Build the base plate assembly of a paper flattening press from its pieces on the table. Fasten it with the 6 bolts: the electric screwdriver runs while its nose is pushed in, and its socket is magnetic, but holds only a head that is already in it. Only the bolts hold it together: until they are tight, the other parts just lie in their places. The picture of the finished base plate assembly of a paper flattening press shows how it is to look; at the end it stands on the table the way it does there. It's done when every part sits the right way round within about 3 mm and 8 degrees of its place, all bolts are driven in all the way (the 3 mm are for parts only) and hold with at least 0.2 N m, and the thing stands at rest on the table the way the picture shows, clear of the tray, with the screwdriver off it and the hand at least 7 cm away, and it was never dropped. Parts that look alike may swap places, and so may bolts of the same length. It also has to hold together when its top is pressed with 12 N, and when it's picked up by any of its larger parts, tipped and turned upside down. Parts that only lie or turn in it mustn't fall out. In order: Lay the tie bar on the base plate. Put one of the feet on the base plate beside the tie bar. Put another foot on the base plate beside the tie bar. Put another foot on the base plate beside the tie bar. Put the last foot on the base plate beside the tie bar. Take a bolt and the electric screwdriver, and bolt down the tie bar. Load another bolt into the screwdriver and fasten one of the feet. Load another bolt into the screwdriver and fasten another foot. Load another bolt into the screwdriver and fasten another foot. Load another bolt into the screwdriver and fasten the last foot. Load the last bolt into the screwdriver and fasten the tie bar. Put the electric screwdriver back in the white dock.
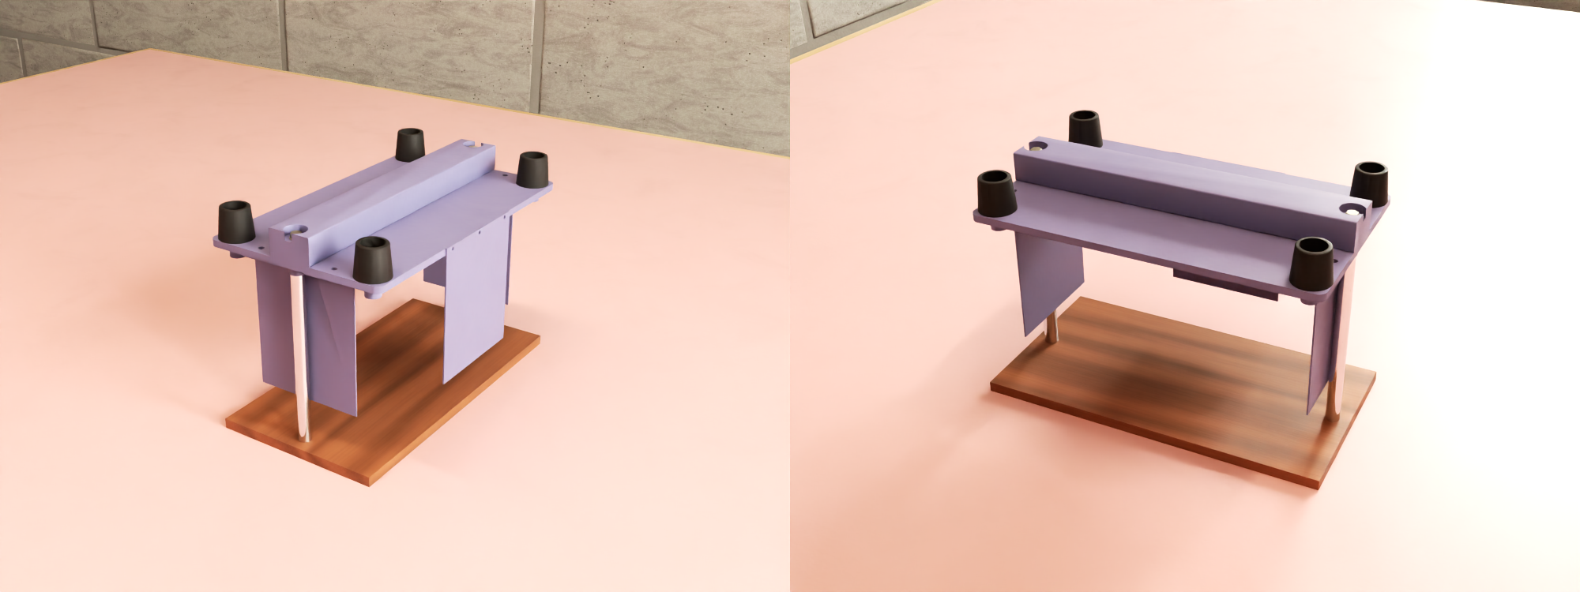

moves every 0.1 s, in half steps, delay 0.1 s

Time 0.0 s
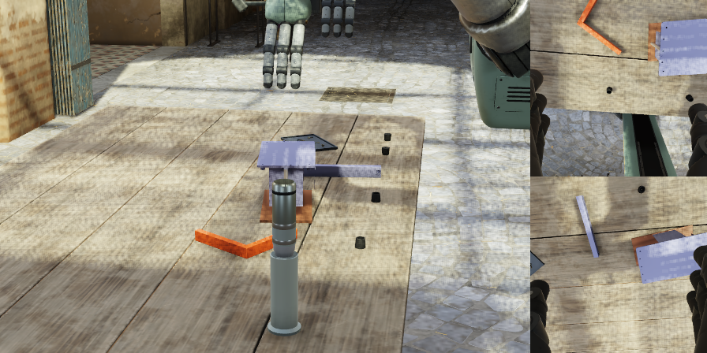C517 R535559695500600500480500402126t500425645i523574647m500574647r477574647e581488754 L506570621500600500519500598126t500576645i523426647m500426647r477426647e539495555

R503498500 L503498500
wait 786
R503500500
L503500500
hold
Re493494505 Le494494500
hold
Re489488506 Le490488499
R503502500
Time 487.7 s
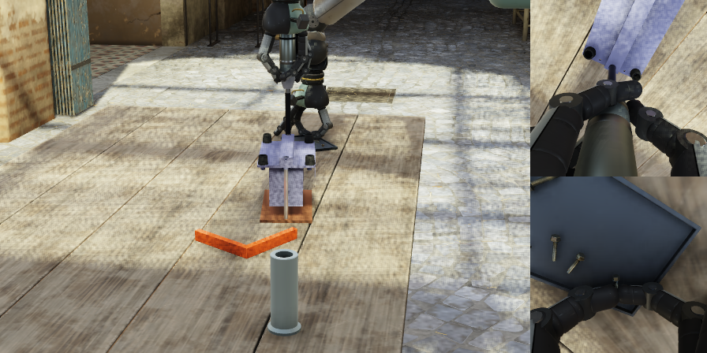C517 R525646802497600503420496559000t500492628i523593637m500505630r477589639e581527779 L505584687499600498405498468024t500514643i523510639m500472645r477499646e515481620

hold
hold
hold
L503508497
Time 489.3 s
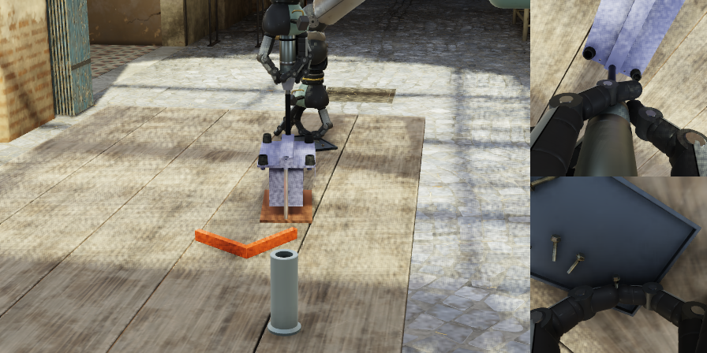C517 R525646802497600503420496559000t500492628i523593637m500505630r477589639e581527779 L505584687499600498405498468024t500514643i523510639m500472645r477499646e515481621

Lt500475486
L503510497
hold
hold
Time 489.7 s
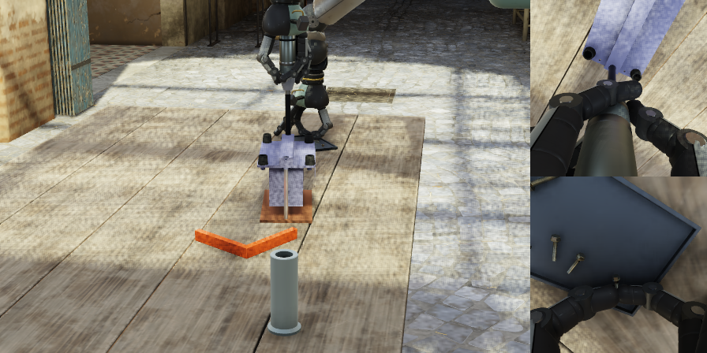C517 R525646802497600503420496559000t500492628i523593637m500505630r477589639e581527779 L505585687499600498405498468024t500514643i523510638m500472645r477499646e515481621

hold
hold
hold
Le481606479
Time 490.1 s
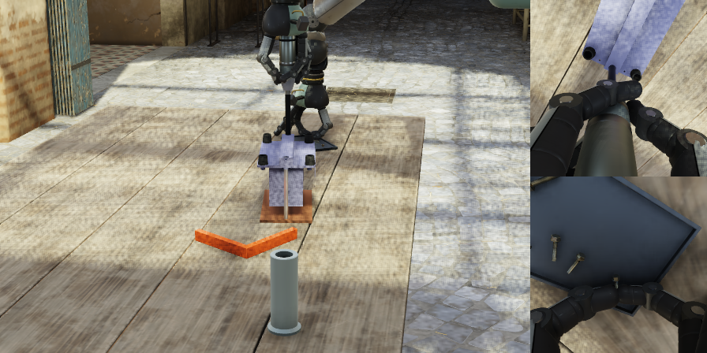C517 R525646802497600503420496559000t500492628i523593637m500505630r477589639e581527779 L505585687499600498405498468024t500514643i523510638m500472645r477499646e515481621

Re496502496
hold
L503508497t500472483m500522495r500512492
Lt500473483m500523495
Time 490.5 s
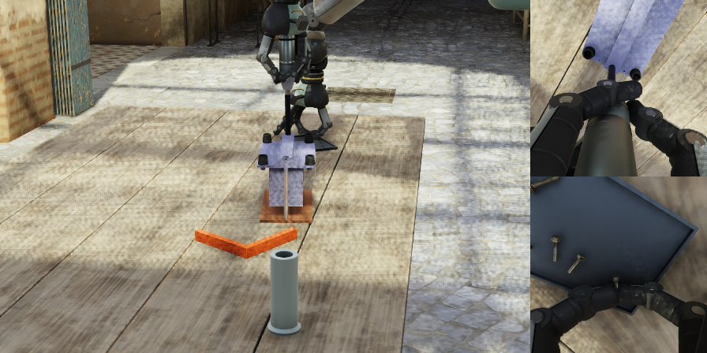C517 R525646802497600502420496559000t500492628i523593637m500505630r477589639e581527779 L505585687499600498405498468024t500513643i523510638m500472645r477499645e513493618

L504508496r500510493
R501496499 Li500501500m500525494r500503498
Lr500501500
Li500502499
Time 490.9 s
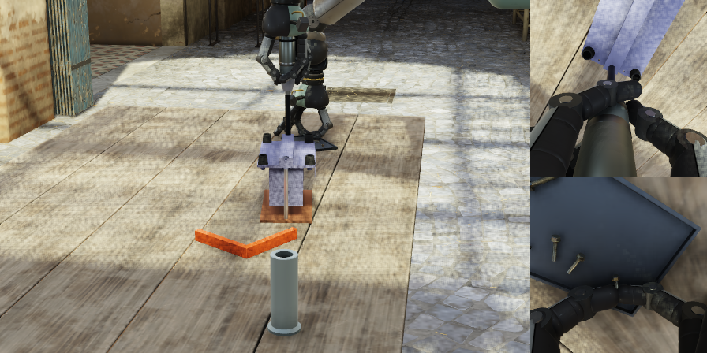C517 R525646802497600502420496559000t500492628i523593637m500505630r477589639e581527779 L505585687498600498405498468024t500513643i523509639m500471646r477504641e513493618

L506508497
hold
hold
L504508496m500525493
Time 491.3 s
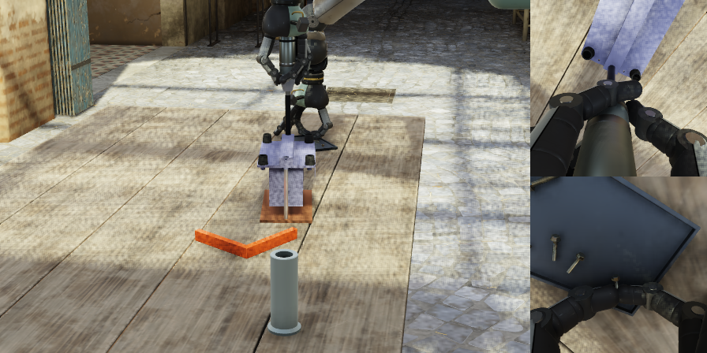C517 R525646802497600502420497559000t500492628i523593637m500505630r477589639e581527779 L505585687498600498405498468024t500513643i523510639m500471646r477504642e513493618

Lr500501500
L504510496
hold
Lr500501500
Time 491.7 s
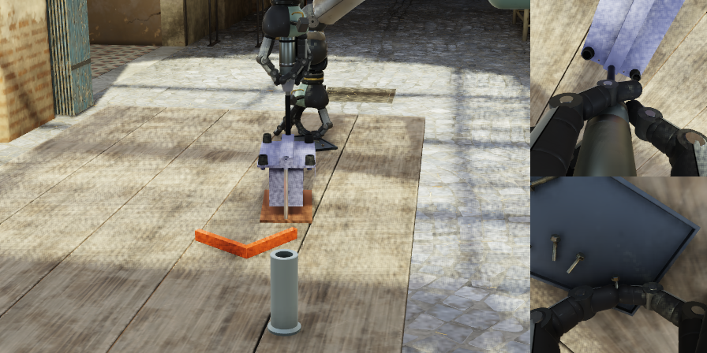C517 R525646802497600502420497559000t500492628i523593637m500505630r477589639e581527779 L505585687498600498405498468024t500513643i523510639m500471646r477503643e513493618

hold
Li500502498r500501500
Lm500526493r500500501
R501490499
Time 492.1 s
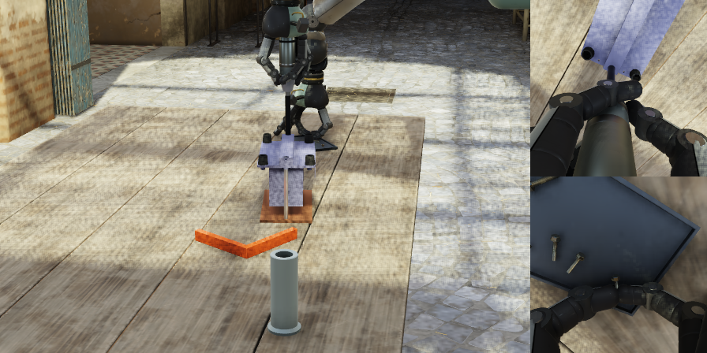C517 R525646802497600502420497559000t500492628i523593637m500505630r477589639e581527779 L505585687498600498405498468024t500513643i523510638m500471646r477503643e513493618

R501482496 Li500501500
R501470490499500504500 L506510497r500500499
R502464477495500509500
R497462459491502516500 Li500502499
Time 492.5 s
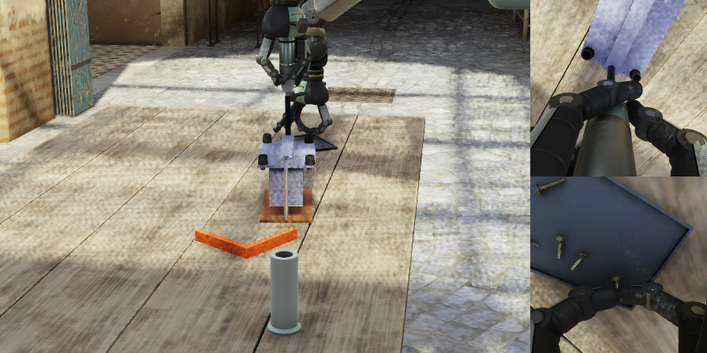C517 R525641801495600502420495559000t500492628i523593637m500505630r477589639e586523783 L505586687498600498405498468024t500513643i523510638m500471646r477503643e513493618

R494466439488502524500 Lr500498501
R494468421483502533500 Lm500526492
R495468411479502538500
R495466405476502541500
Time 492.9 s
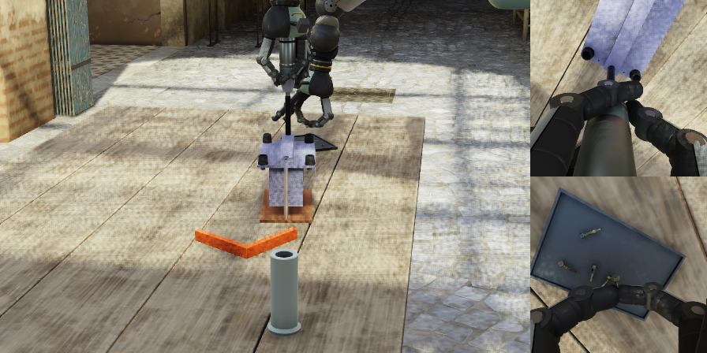C517 R523634787476597492422486561000t500492628i523593637m500505630r477589639e603519789 L505586687498600498405498467024t500513643i523510638m500471646r477503643e513493618

R494468404476502541500
R496472401476502541500 Lr500498501
R496476404476502541500e538498503
R495474405475502542500 Lr500498502
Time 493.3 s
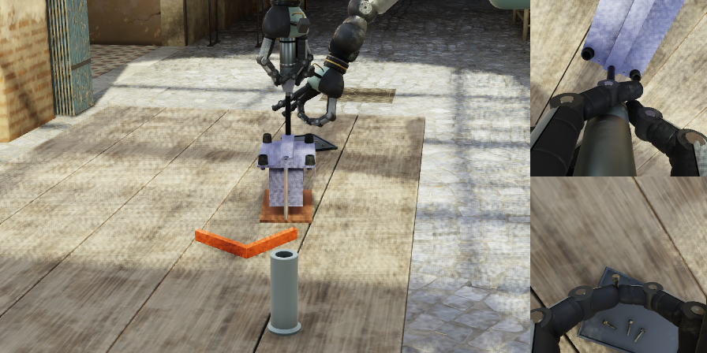C517 R521628766449583477429475566000t500492628i523593637m500505630r477589639e615517791 L505586687498600498405497468024t500513643i523510638m500471646r477503643e513493618

R491474407475502542500
R491474407475502542500 Lm500527492
R491472407476500541500
R494474410477500539500
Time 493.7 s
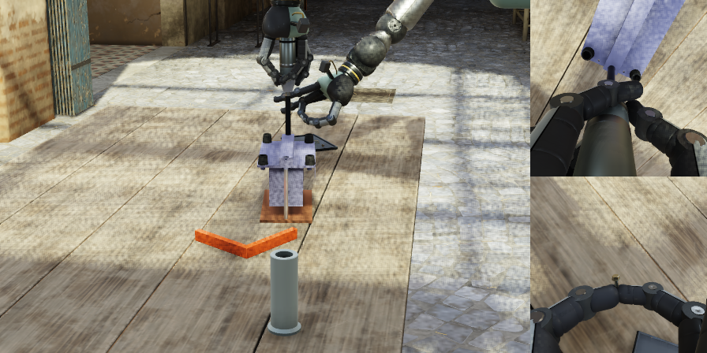C517 R518622746427559465439467572000t500492628i523593637m500505630r477589639e618522790 L505586687498600498405498468024t500513643i523510638m500471646r477502644e513493618

R495476414479500538500e485556481
R493478420479502535500
R492482427481500532500 Lr500498501
R495488446487500523500
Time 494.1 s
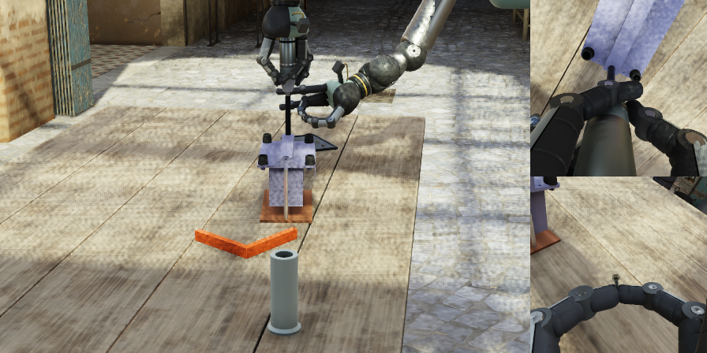C517 R516616728415532458448464578000t500492628i523593637m500505630r477589639e615535785 L505586687498600498405498468024t500513643i523510638m500471646r477502644e513493618

R497492470492500514500 Li500502498
hold
R500498494 Lr500497501
Li500501499m500527491
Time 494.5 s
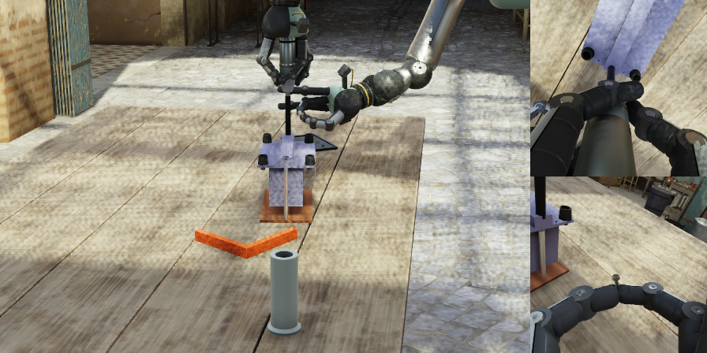C517 R516614722413522457452464580000t500492628i523593637m500505630r477589639e614538783 L505586687498600498405498468024t500513643i523511637m500471646r477502644e513493618

Li500501500
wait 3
Lr500497502
hold
L506506497
L506500497
L506496497e503490506
L507496498
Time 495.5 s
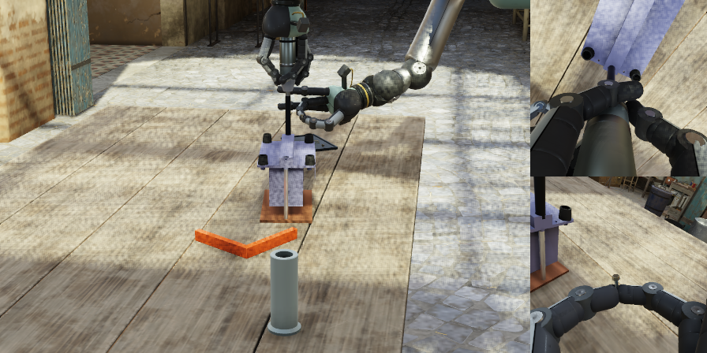C517 R515614722413522457451464580000t500492628i523593637m500505630r477589639e614539783 L505585687498600498405498468024t500513643i523510638m500471646r477502645e513492618

L506492497e503484506
L506490497e503480506
R503498497 L506486497e503478506
L506480497
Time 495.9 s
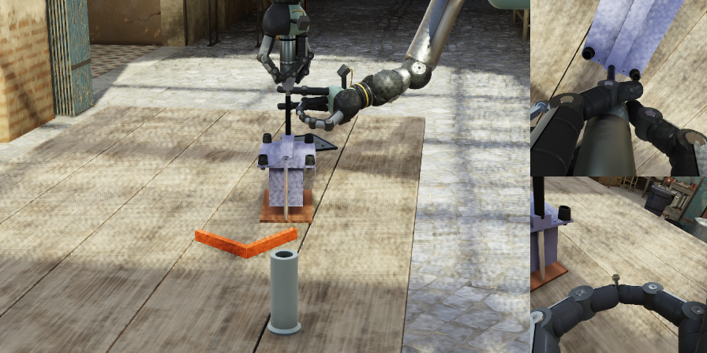C517 R515614722413522457451464580000t500492628i523593637m500505630r477589639e614538783 L505584687498600497405497468024t500513643i523510638m500471646r477502645e513488619

L506482500e506478508
L501488501m500528491
L497488506e509482514
L499488507
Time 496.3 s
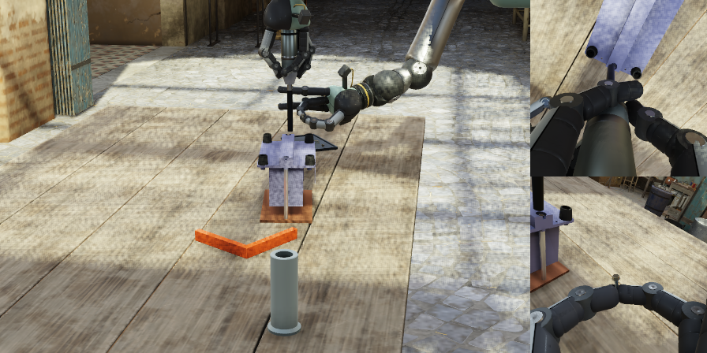C517 R516614722413522457451464580000t500492628i523593637m500505630r477589639e614538783 L506581688499600498405498468024t500513643i523510638m500471646r477501645e515484620

L500490506e508488512
hold
Lr500497501
hold
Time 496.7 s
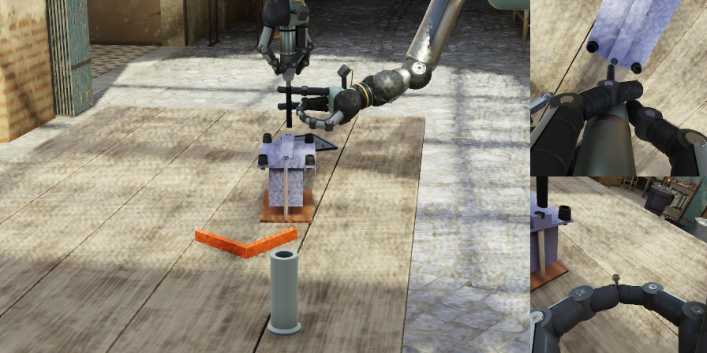C517 R516614722413522457451464580000t500492628i523593637m500505630r477589639e614538783 L505580689499600497405498468024t500513643i523510638m500471646r477501645e515482621

Lm500528490
hold
hold
L503496497
hold
hold
hold
hold
hold
hold
hold
Lt500474484r500496502
hold
hold
Lr500497501
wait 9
Lm500529489
hold
hold
hold
hold
hold
Lr500496502
hold
hold
Lr500497501
Lr500498501
hold
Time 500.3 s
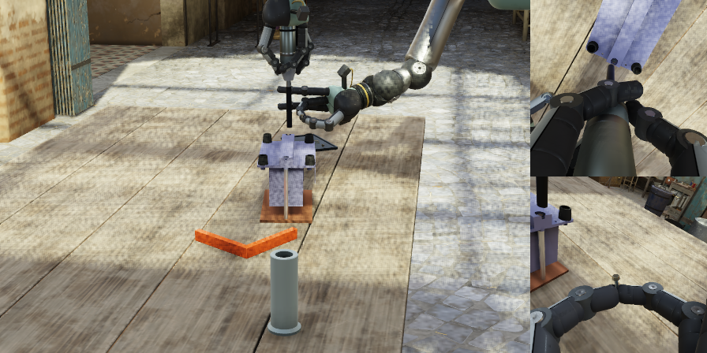C517 R516614722413522457451464580000t500492628i523593637m500505630r477589639e614538783 L505580689499600498405498468024t500513643i523509639m500471645r477500646e515482621

hold
hold
hold
hold
hold
hold
Li500501500
hold
hold
Lt500474485i500501499
hold
hold
hold
hold
hold
hold
hold
hold
hold
hold
hold
Lt500475485
hold
hold
hold
hold
Lm500530489
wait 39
Lt500475486
hold
hold
hold
hold
hold
hold
hold
hold
hold
hold
hold
hold
hold
hold
hold
hold
hold
hold
hold
hold
Lt500478488i500499501m500528490r500496502
Lt500480489i500498501m500527490r500495502
Lt500481490m500527491r500494502
Lt500482491m500526492r500495502
Lt500483491m500525492r500497501
Li500498501
hold
Lm500524492
Lt500484491
Lt500484492
hold
hold
hold
hold
hold
hold
hold
hold
hold
hold
hold
hold
Lr500498500
hold
hold
hold
hold
hold
Lt500485492r500497501
hold
hold
Lr500498501
hold
hold
hold
hold
hold
hold
hold
hold
hold
hold
hold
hold
Li500499501
Lt500485493
hold
hold
Li500499500
hold
hold
hold
hold
hold
hold
hold
hold
hold
hold
hold
hold
hold
hold
hold
hold
hold
hold
hold
hold
hold
hold
hold
hold
hold
hold
hold
hold
hold
hold
hold
hold
hold
hold
hold
hold
hold
L501492496
L501488490e503482500
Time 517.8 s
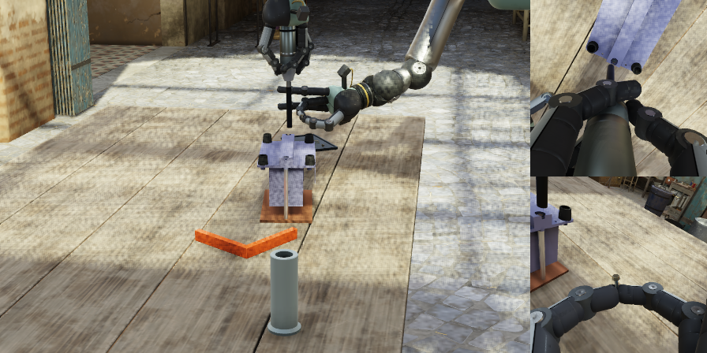C517 R516614722413522457451464580000t500492628i523593637m500505630r477589639e614538783 L505580689499600498405498468025t500513644i523509639m500471645r477498646e515482621

L500484473500502500500e501470484
L501484452500506500500
L500490432500508500500
L497496415500508500500e483486427
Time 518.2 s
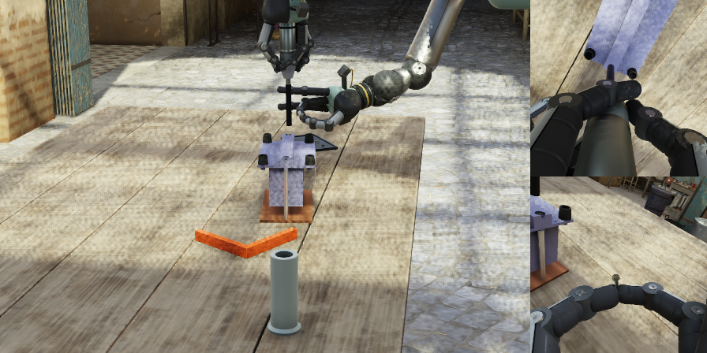C517 R516615722413522457451464580000t500492628i523593637m500505630r477589639e614538783 L505578682499600497405498470025t500513644i523509639m500471645r477498646e514477613

L498500402500508500500
L499502398500510500500
L500500397501510499500t500483492i500500501m500525492r500499501e497490407
L498496397500510500500
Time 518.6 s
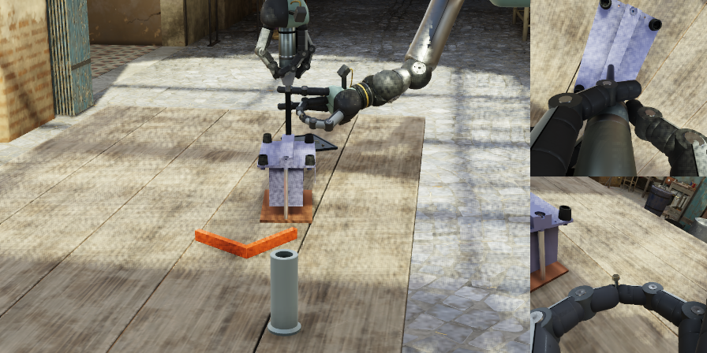C517 R515615722413522457451464580000t500492628i523593637m500505630r477589639e614538783 L504578662498600498403498477025t500513644i523509639m500471645r477498646e512474592

L497496394500510500500
L497500394500510500500i500501499
L498500397500508500500r500500501
L496500401500508500500
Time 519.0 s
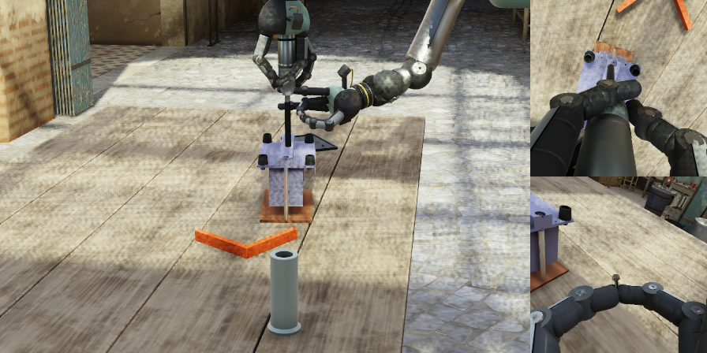C517 R516614722413522457451464580000t500492628i523593637m500505630r477589639e614538783 L503579639498600499401498484024t500513644i523509639m500471645r477498646e514474571

L498500400500510500500
L502500395500510500500r500500499
L502500392499510499500r500501499
L500500394497510500500m500525492
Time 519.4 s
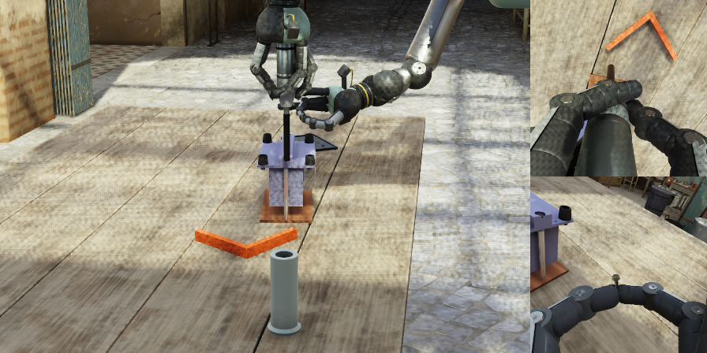C517 R515614722413522457451464580000t500492628i523593637m500505630r477589639e614538783 L503579617498600499400498491024t500513644i523510639m500471645r477498647e522475550

L502498398499510501500r500500501
L503498397500510500500
L501500400500510500500e560514427
L498500402500508500500r500501499
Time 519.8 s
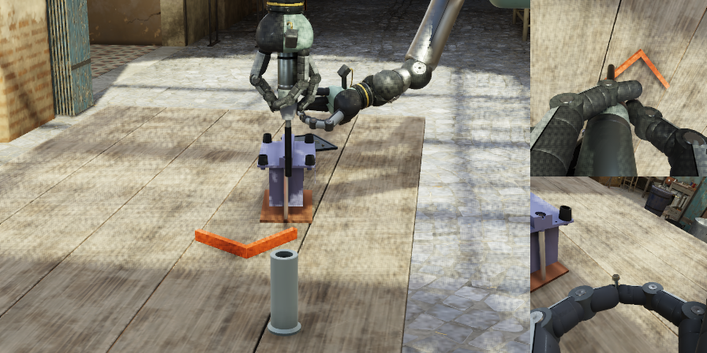C517 R516614722413522457451464580000t500492628i523593637m500505630r477589639e614538783 L503580595498600499400498499024t500513644i523510639m500471645r477498647e535479531

L498502402499508501500i500500501
L498506400499510501500
L500506397500510500500
L502502395500510500500i500501499
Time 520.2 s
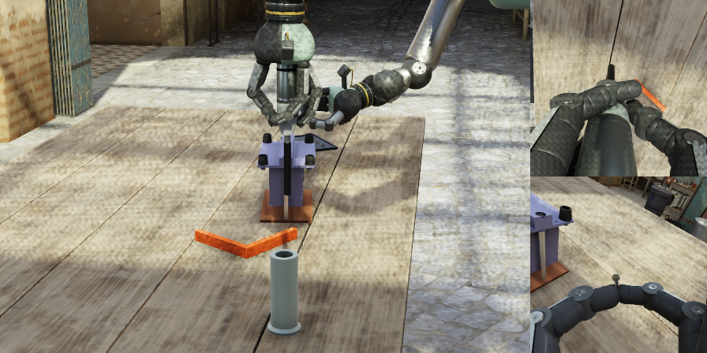C517 R516614722413522457451464580000t500492628i523593637m500505630r477589639e614538783 L502581573497600499400497506024t500513644i523509640m500471645r477499646e550486518

L500496397499510501500
L498496400497510500500
L495496403497510500500
L495496408499508501500
